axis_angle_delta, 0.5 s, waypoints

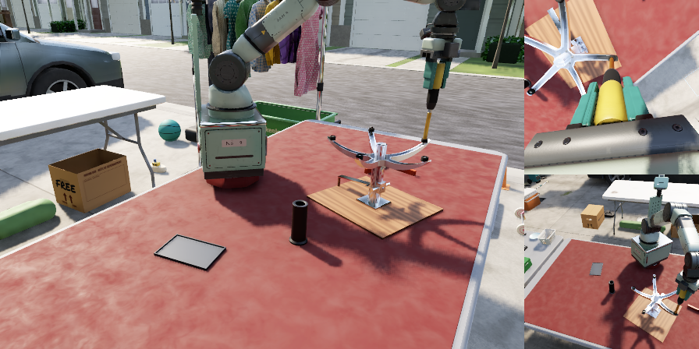R 555 -266 365, 1 0 -100, 98 17 0, 34. Camera -134 -1239 548, 18 90 -40, 98 -19 1

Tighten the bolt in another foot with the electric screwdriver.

position: 0.0 0.0 -0.5; rotation: 0.16 -0.13 -0.98 0.1; gripper: 0.0
